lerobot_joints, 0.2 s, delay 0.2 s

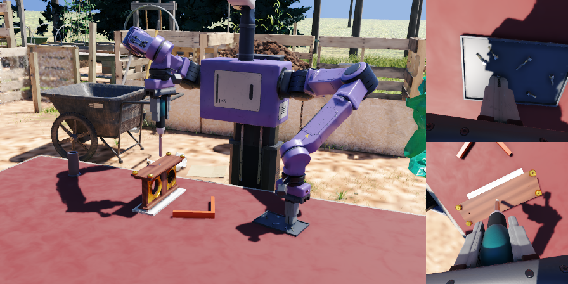R joints 125 26 66 86 89 103 -59, 524 -96 297, 0 0 -100, 98 -18 0, 35. L joints 115 53 32 99 -61 -63 -144, 477 347 18, -4 1 -100, -26 -97 0, 2. Torso joints 717. Base. Camera 1642 650 593, -86 -43 -27, -45 89 2
{"right_j1.pos": 124.7, "right_j2.pos": 25.7, "right_j3.pos": 65.7, "right_j4.pos": 86.5, "right_j5.pos": 89.4, "right_j6.pos": 103.0, "right_j7.pos": -59.0, "right_grip.pos": 37, "left_j1.pos": 115.5, "left_j2.pos": 53.5, "left_j3.pos": 31.6, "left_j4.pos": 99.4, "left_j5.pos": -60.8, "left_j6.pos": -62.9, "left_j7.pos": -144.4, "left_grip.pos": 2, "t1.pos": 717.3, "forward.pos": 0.0, "left.pos": 0.0, "turn_left.pos": 0.0}

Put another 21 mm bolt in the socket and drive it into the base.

{"right_j1.pos": 122.7, "right_j2.pos": 14.8, "right_j3.pos": 68.8, "right_j4.pos": 78.9, "right_j5.pos": 90.8, "right_j6.pos": 103.7, "right_j7.pos": -55.2, "right_grip.pos": 26, "left_j1.pos": 123.3, "left_j2.pos": 56.5, "left_j3.pos": 29.8, "left_j4.pos": 108.4, "left_j5.pos": -68.3, "left_j6.pos": -59.4, "left_j7.pos": -135.5, "left_grip.pos": 5, "t1.pos": 717.5, "forward.pos": 0.0, "left.pos": 0.0, "turn_left.pos": 0.0}
